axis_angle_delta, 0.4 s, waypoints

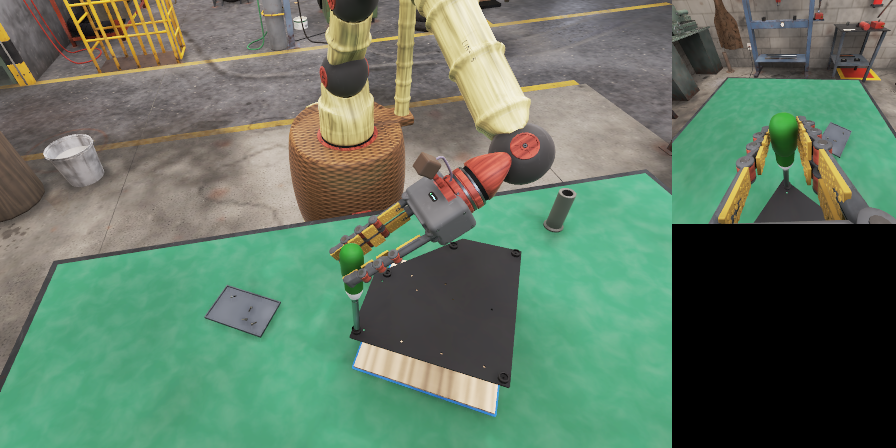R 689 -126 316, 7 -87 -48, -100 -8 0, 35. Base. Camera 1067 -198 776, -71 10 -70, 20 98 -6

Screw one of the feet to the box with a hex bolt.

position: -0.1 -0.1 0.2; rotation: 0.02 1.00 0.01 0.2; gripper: 2.6
base: 0.0 0.0 0.0
